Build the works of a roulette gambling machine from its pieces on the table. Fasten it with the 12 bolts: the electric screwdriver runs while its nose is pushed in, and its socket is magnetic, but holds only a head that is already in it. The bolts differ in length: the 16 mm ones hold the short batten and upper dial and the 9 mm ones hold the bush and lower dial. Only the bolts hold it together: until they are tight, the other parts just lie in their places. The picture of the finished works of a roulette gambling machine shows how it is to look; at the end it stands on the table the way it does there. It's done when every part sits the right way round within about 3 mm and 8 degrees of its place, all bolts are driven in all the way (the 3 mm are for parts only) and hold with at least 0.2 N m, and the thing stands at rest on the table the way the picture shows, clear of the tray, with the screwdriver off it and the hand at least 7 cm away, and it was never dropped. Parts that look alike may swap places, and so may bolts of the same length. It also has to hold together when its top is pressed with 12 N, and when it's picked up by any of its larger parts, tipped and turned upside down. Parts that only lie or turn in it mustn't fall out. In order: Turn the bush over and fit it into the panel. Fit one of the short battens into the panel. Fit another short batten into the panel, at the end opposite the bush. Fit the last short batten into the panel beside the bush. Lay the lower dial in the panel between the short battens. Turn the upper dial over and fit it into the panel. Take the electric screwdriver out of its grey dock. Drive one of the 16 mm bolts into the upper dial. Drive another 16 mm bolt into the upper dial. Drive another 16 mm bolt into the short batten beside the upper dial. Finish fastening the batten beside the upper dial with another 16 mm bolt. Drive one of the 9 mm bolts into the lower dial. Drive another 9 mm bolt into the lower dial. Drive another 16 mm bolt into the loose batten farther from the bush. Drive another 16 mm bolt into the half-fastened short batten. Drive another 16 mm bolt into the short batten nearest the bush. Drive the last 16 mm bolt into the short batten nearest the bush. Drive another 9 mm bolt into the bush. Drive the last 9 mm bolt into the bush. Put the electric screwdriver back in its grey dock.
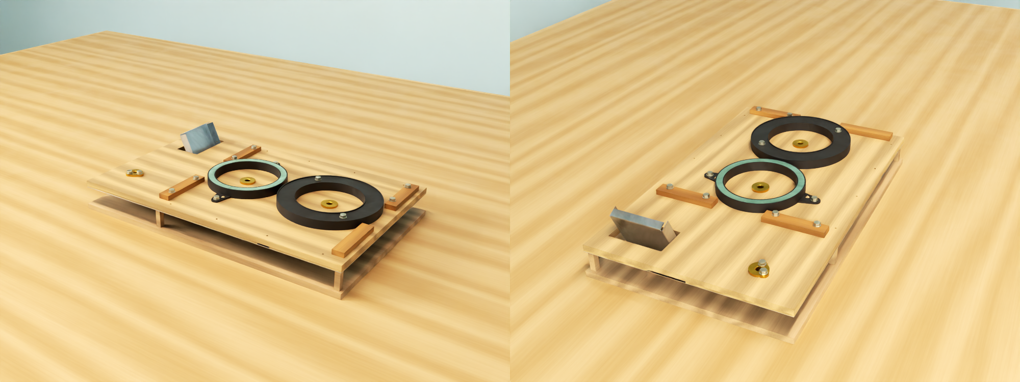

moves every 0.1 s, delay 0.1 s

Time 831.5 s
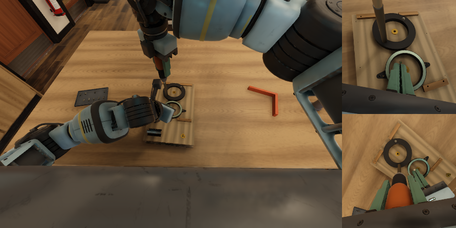C559 R495574337509599508576499434037e559529300 L500609323534575557586500449002e408591279

R500502499499471502500
R500502500499471502500
R500502501498471501500
R500501500499470501500
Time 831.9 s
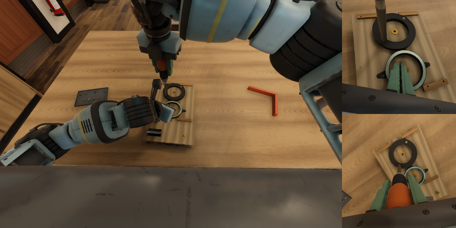C559 R496574337505599510596498474037e563529301 L500609323534575557586500449002e408591279

R500501500499469501500
R500501500499469501500
R501500501499468501500
R501500501498467501500
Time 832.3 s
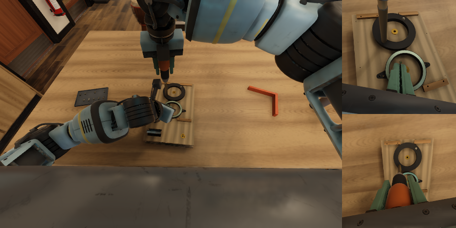C559 R497574337500599512598498521036e567530301 L500609323534575557586500449002e408591278

R502500502498468501500
R502500501498468500500
R502500501498467500500
R502501501499466500500
